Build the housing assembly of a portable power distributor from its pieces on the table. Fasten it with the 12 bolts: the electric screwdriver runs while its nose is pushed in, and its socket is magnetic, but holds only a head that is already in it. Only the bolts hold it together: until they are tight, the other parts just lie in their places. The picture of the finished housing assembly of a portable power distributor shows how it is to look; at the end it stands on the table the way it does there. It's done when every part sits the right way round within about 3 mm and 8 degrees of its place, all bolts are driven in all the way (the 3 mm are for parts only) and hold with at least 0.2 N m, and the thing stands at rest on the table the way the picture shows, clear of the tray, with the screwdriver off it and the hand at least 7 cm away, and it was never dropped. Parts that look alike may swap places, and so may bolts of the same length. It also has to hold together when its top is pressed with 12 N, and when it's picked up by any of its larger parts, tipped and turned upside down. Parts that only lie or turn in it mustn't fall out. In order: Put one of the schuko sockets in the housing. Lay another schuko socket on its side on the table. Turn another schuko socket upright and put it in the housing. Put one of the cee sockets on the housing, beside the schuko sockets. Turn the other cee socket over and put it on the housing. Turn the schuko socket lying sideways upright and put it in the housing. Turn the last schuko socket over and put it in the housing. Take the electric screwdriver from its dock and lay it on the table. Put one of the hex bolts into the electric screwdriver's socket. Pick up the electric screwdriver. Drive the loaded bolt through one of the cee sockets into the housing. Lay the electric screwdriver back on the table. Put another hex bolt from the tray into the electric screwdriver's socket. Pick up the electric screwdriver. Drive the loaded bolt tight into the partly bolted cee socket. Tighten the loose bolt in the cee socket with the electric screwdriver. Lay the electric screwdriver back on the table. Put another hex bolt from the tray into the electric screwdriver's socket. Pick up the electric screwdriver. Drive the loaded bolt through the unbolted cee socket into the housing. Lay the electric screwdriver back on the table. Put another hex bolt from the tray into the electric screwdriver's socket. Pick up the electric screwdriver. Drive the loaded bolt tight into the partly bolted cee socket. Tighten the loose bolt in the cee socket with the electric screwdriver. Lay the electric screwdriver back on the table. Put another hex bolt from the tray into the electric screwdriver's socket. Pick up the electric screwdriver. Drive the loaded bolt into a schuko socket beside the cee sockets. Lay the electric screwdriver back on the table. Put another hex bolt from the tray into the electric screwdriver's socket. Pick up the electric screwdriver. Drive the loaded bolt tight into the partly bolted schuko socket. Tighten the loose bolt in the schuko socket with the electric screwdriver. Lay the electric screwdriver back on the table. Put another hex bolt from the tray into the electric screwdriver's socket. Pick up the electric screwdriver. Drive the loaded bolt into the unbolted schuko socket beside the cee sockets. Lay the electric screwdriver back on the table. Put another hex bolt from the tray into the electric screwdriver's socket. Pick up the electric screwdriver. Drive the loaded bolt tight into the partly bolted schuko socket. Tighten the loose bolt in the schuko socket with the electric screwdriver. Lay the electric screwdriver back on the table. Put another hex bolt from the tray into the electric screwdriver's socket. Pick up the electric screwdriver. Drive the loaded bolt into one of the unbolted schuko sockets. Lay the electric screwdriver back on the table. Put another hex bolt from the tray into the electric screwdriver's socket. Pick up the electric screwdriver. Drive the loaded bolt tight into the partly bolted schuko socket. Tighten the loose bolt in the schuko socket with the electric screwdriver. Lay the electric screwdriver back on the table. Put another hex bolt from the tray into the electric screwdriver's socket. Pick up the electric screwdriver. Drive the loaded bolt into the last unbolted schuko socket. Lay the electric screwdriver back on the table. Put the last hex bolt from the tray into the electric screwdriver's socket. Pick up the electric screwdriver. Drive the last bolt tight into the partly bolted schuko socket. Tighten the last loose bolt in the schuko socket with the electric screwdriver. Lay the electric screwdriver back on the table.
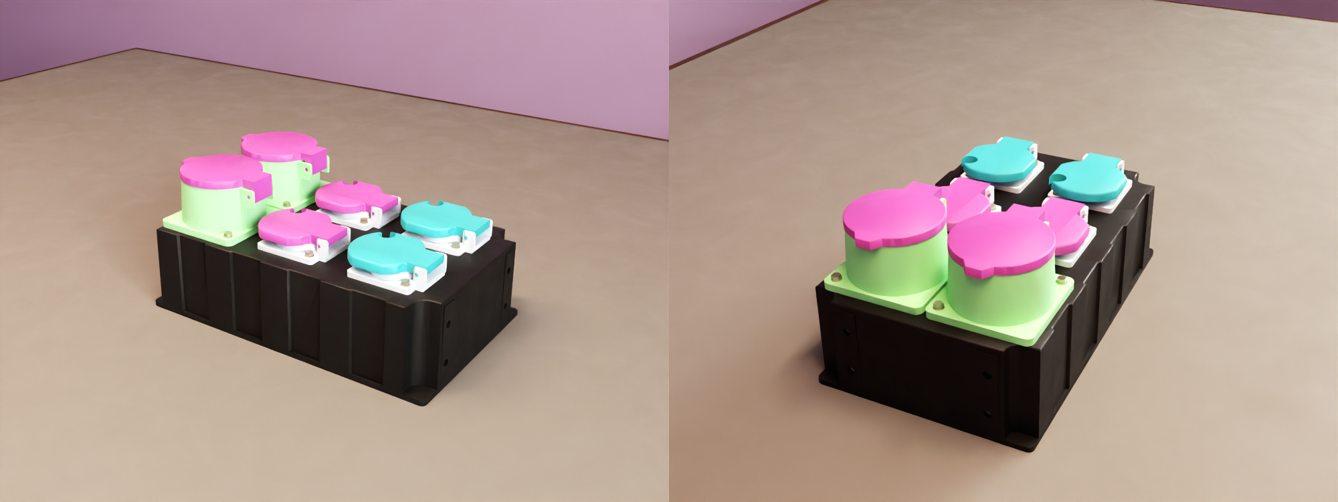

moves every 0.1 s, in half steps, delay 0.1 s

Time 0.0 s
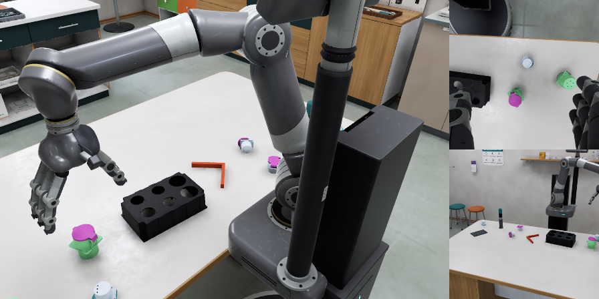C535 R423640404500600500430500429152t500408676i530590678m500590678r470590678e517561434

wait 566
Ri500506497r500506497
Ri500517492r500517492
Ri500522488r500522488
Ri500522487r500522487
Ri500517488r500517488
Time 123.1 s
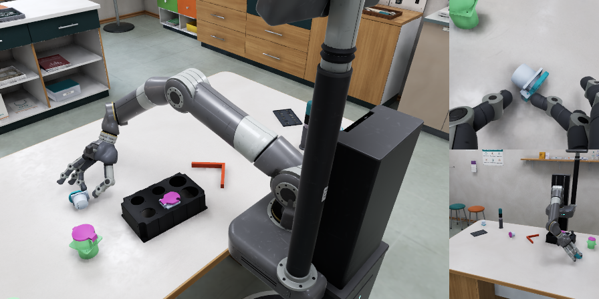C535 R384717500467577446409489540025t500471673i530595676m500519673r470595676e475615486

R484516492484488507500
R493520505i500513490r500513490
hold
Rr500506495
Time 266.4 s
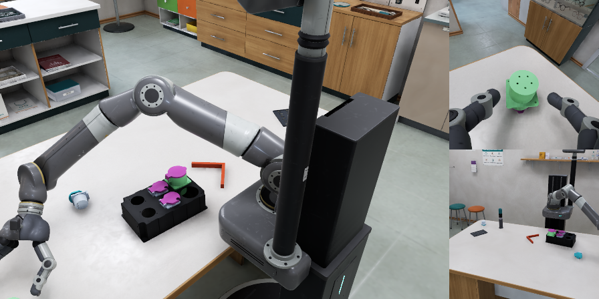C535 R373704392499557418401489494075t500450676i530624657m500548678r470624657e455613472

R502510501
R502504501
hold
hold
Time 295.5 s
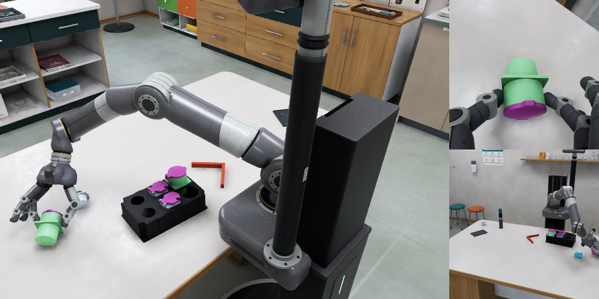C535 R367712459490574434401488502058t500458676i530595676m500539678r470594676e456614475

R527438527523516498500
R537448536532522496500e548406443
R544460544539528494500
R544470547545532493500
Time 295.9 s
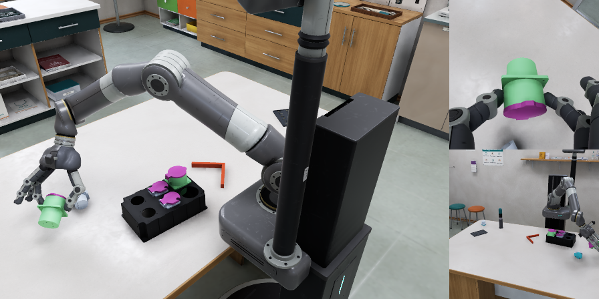C535 R373699465483584448401488512058t500458676i530595676m500539678r470594676e465595467

R544478550546532489500
R544482550546532486500
R543486552545532483500
R544486553545532480500
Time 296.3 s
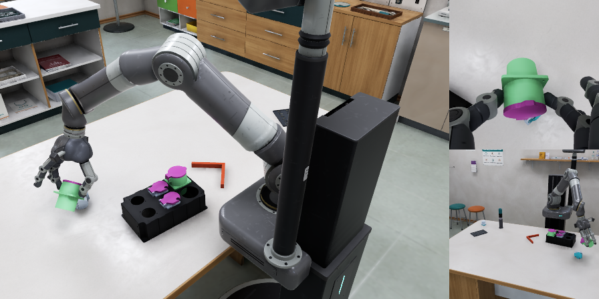C535 R382694476481597483406488533058t500458676i530595676m500539678r470594676e475582451

R546490551545532478500e496512418
R544494550543532476500
R544496550543532473500
R543496554540534471500
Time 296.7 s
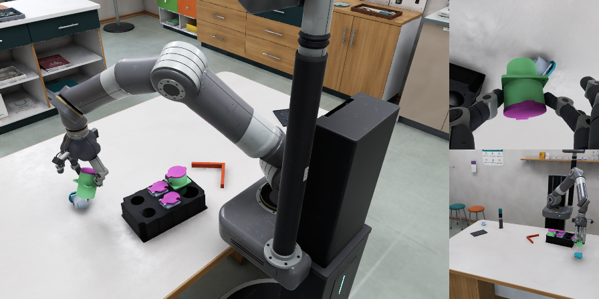C535 R393692488496598517415488551058t500458676i530595676m500539678r470594677e475583436

R543500554538532470500
R541508550536530470500
R538516545530528470500
R529526537523522475500
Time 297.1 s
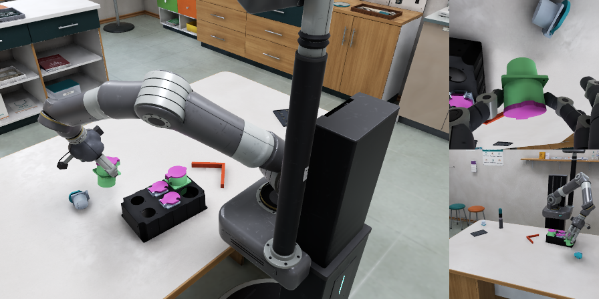C535 R403692500523588541427488568058t500458676i530595676m500539678r470594677e467595426

R518538528517514483500
R510544513509508489500
R505544504
R503542500501500498500
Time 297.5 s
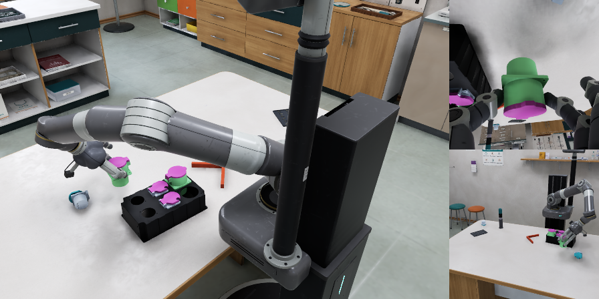C535 R408700506540579547435488575058t500458676i530595676m500539678r470594677e458608425

R501536498e489526491
R501524498
R501514498
hold
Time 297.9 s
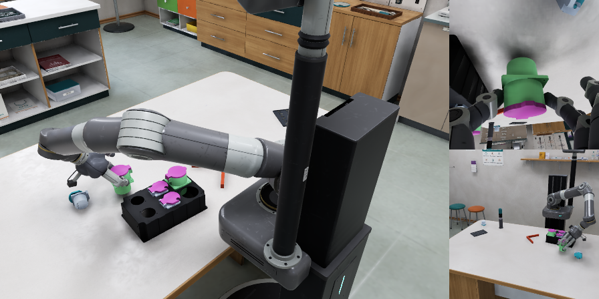C535 R408708506541578547435488575058t500458676i530595676m500539678r470594677e456613424

hold
hold
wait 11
R500500500
R500506503
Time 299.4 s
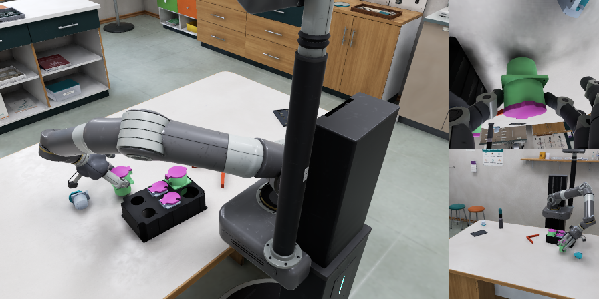C535 R408708506540578547435488575058t500458676i530595676m500539678r470594677e456613424

R500510503
R500510503497500500500
R500510503
R500508503
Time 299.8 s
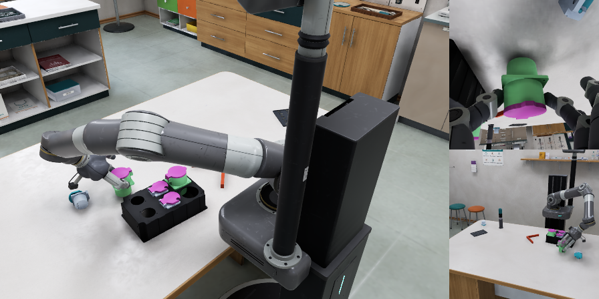C535 R408711507540579546435489575058t500458676i530595676m500539678r470594677e455614425

R500506500
hold
hold
hold
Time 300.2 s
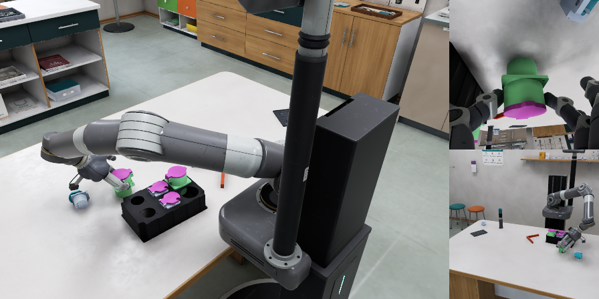C535 R408712507540579546435489575058t500458676i530595676m500539678r470594677e455615425

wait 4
Rt500519496m500471493
Rt500509498m500486497
Rt500499500m500500501
Rt500498500m500501500
Rt500497500m500503500
Rt500497500m500503500
Rt500492500i500510495m500509500r500510495
Ri500519490m500507500r500517491
Ri500523486r500520488
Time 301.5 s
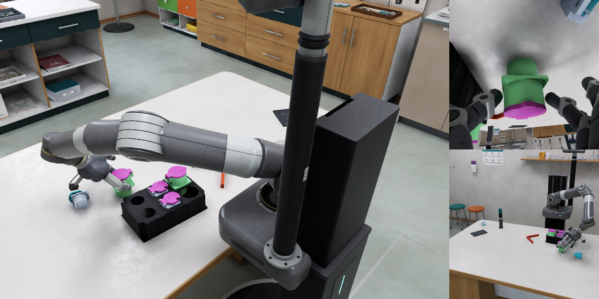C535 R408712507540579546435489575071t500452676i530600674m500546678r470600674e455615425

Rm500502500r500516489
Ri500509493r500513490
R497490497i500507494r500509492
R491474489i500505495r500506495
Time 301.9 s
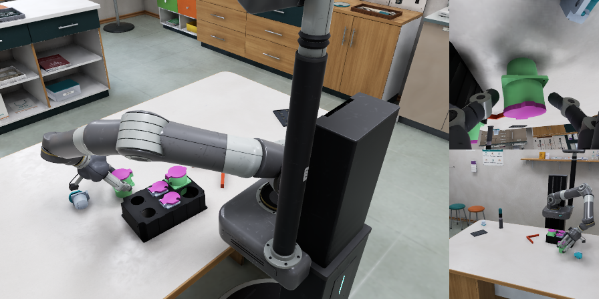C535 R408711507540579546435489575078t500448676i530621660m500549678r470621660e455615425

R486466483i500503497
R487466481i500504496
R490476487
hold
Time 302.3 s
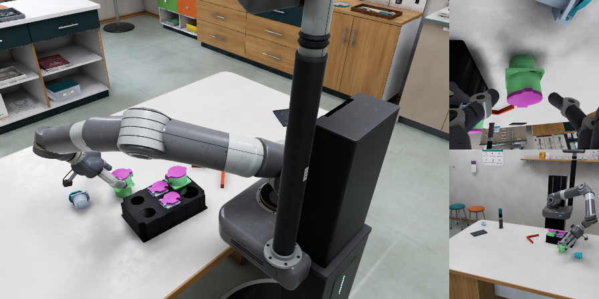C535 R405705503540579547435489575078t500448676i530621660m500549678r470624657e456613425

hold
hold
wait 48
R500498500t500499500m500502500
R500488500
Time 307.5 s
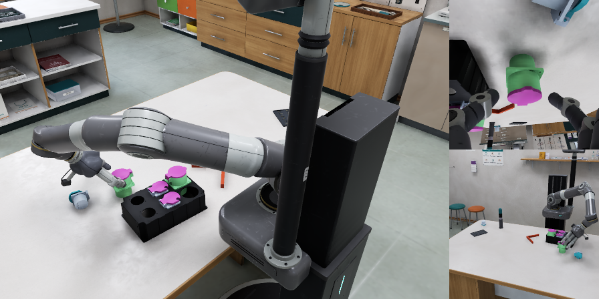C535 R405704503540579546435489575078t500448676i530621660m500549678r470624657e456612425

R502478501499502502500m500501500
R502470504495512506500
R505468509488524514500
R507472516481538523500r500501500
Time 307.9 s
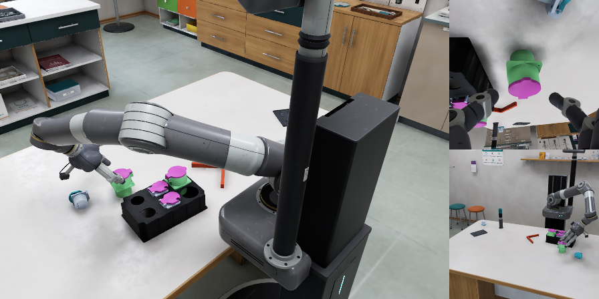C535 R405699503540581542440489579080t500448676i530621660m500551678r470624657e457610426

R511480517476550532500
R513488519475560542500
R516496518477566549500i500505496
R517498517483562548500e538444524
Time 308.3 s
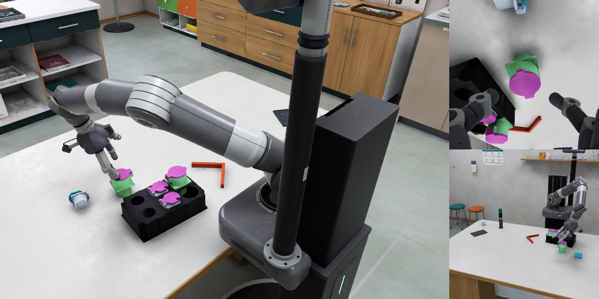C535 R407696507527595513478493597080t500448676i530622660m500551678r470624658e460600437

R514498514489552541500i500503497
R509500508494536529500
R508500506497522519500
R503500503499512510500
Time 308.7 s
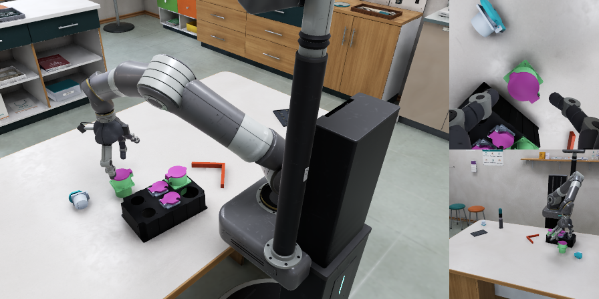C535 R409696509503600500514499599080t500448676i530625656m500551678r470624658e468590441

hold
hold
hold
hold
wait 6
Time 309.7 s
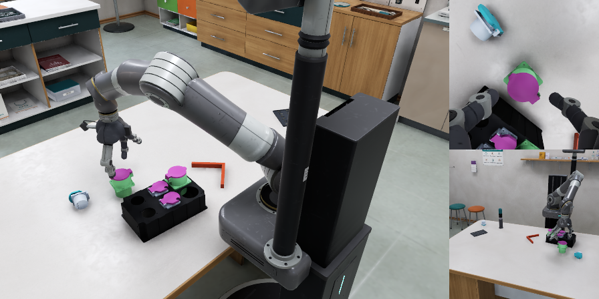C535 R409696509500600500517500599080t500448676i530625656m500551678r470624658e469588440

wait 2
R502504501
R503510500
R503520500
R501532498
R500542500499500502500
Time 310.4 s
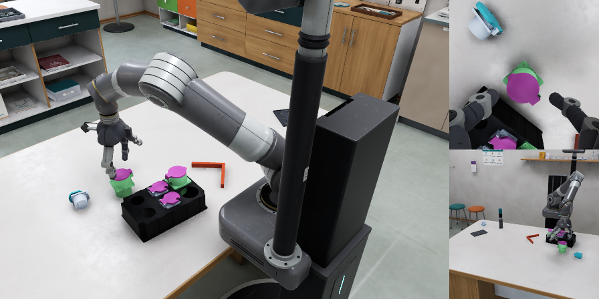C535 R410698509500600500517500599080t500448676i530625656m500551678r470624658e468589440

R501542498
R503532500
R501520498
R500510500
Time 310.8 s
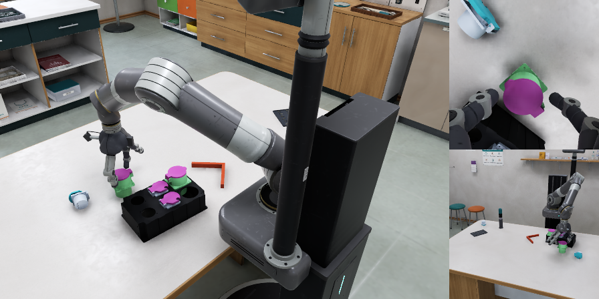C535 R410707509500600499517501599080t500448676i530625656m500551678r470624658e466592441

hold
hold
R500500500t500507500m500493500
Rt500512500m500488500
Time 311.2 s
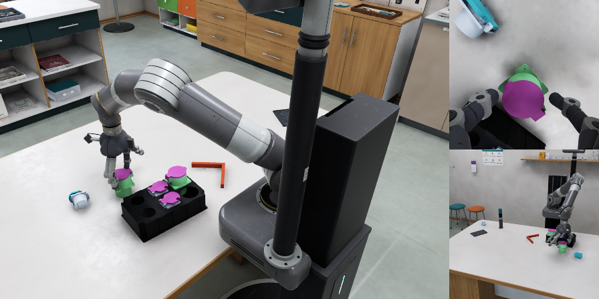C535 R410708509500600500517500599078t500448676i530625656m500549678r470624658e465593441

Rt500512500m500488500
Rt500512500m500489500
Rt500502500i500498502m500496499r500500499
Rt500508498i500493506m500486496r500497502
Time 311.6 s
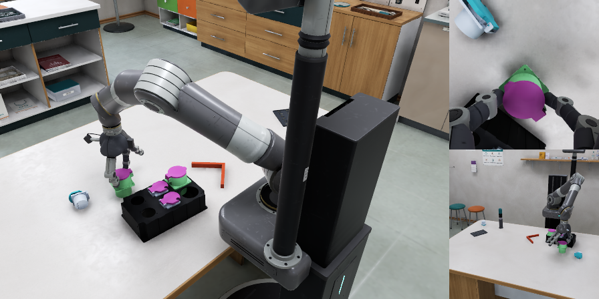C535 R410708509500600500517501599059t500458676i530625656m500540678r470624658e465593441

Rt500515496i500493506m500475493r500494505
Rt500519495i500492506m500473492r500494505
Rt500521495i500492506m500470492r500494504
Ri500492506r500495503
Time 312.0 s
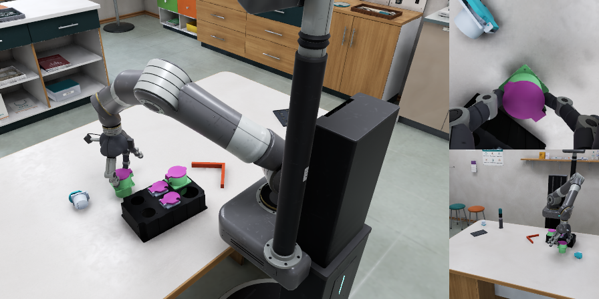C535 R410708509500600500517501599056t500459675i530616664m500538677r470613667e465593442

Ri500492505r500496503
Ri500492505r500493505
Ri500492505r500493504
Ri500492505r500499501
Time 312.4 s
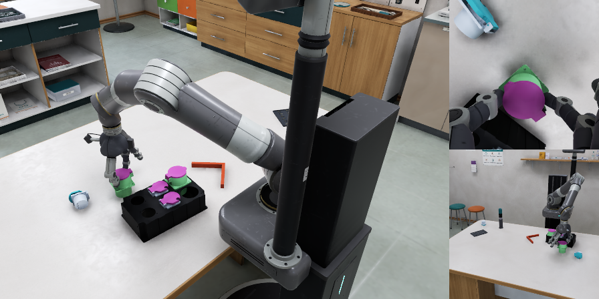C535 R410708509500600500517500599056t500459675i530607670m500538678r470607671e465593441

Ri500492505r500501499
Ri500494503r500499500
Rr500498501
Rr500497502
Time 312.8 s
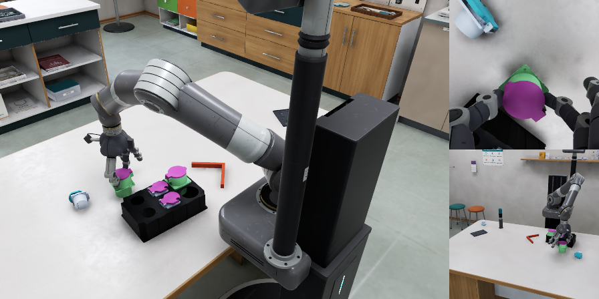C535 R410708509500600500517500599056t500459675i530597675m500538678r470604672e465593441

Ri500498501r500496502
Ri500497501r500497501
hold
Rr500497501
Rr500495502
Rr500495502
Rr500496502
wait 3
